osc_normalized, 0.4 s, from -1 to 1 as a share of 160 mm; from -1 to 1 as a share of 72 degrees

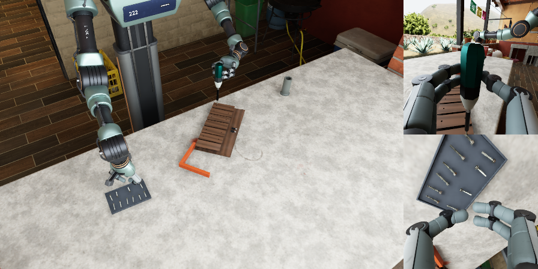R 529 -346 50, -20 10 -97, -83 -54 12, 6, tips 0 -12 129, 12 11 131, -12 11 130. L 325 204 196, 49 -87 5, -87 -49 1, 27, tips 0 23 145, 12 -20 146, -12 -21 146. Base. Camera 1252 -496 964, -59 39 -70, 55 84 0

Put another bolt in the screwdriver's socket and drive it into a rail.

[0.000, 0.000, 0.000, 0.000, 0.000, 0.000, 0.91, 0.000, 0.000, 0.000, 0.000, 0.000, 0.000, 0.000, 0.000, 0.000, 0.002, -0.024, -0.035, 0.000, 0.000, 0.000, 0.81, 0.000, 0.000, 0.000, 0.000, 0.000, 0.000, 0.000, 0.000, 0.000, 0.000, 0.000, 0.000]
